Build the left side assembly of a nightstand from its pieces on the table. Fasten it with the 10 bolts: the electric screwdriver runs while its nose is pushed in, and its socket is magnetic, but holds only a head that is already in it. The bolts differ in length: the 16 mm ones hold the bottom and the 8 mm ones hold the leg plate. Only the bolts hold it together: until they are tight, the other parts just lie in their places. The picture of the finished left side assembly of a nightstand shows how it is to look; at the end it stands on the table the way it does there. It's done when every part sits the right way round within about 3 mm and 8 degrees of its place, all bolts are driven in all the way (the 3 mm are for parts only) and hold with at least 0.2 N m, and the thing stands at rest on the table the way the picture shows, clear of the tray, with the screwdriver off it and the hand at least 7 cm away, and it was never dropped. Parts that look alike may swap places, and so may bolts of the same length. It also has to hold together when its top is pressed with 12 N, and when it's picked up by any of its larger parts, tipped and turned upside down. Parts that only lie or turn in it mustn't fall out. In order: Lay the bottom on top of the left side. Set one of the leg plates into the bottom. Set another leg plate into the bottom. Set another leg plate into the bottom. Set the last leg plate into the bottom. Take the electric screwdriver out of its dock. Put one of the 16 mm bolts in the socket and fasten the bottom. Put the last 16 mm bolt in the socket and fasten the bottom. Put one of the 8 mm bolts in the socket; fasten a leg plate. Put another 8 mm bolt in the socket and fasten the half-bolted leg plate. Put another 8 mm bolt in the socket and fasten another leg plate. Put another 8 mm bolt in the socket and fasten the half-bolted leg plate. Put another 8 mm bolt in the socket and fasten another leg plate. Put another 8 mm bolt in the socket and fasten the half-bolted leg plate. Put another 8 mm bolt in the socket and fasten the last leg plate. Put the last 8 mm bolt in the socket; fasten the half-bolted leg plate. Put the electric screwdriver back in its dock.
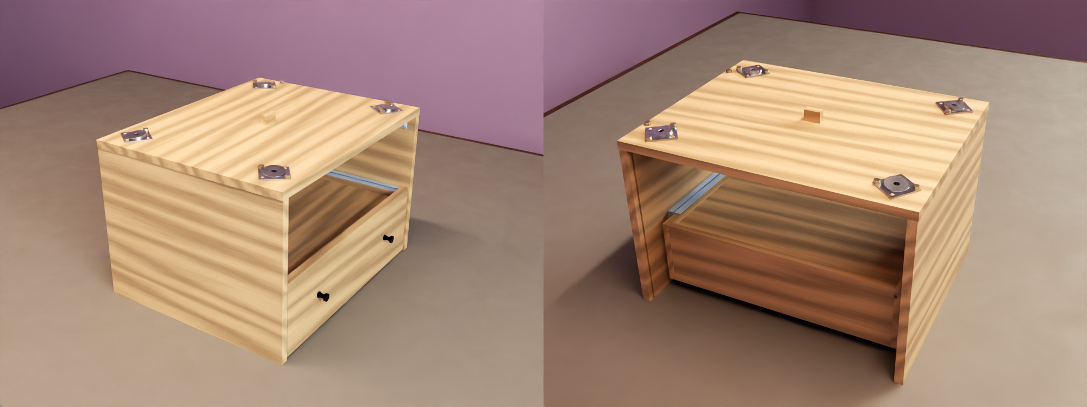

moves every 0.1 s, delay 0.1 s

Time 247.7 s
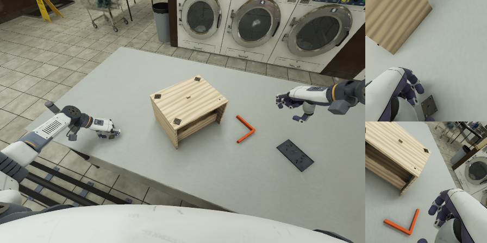C553 R594600333500600500450500586027t516518606i516576608m506544574r490540566l479539560e642567241 L405674353501600500402501479026t516482606i516424608m506457574r490460566l479460559e384593277

L500504500
hold
hold
hold
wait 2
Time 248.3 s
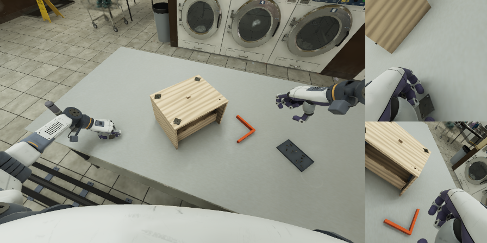C553 R594600333500600500450500586027t516518606i516576608m506544574r490540566l479539560e642567241 L405676353501600500402501479026t516482606i516424608m506457574r490460566l479460559e385594278

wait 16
L500502500
L500503500
L500503500
L500502500t501499500i500501500
Lt500496499i500503499m500500499r500500499l500500499
